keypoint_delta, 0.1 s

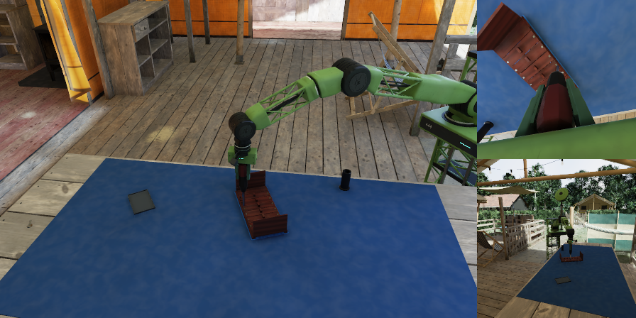R -9 918 1222, -1 100 -3, -98 0 18, 34. Base. Camera 1097, -2 56 83, 100 3 0

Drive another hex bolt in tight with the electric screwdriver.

R497490520467500505532500494 B500500500
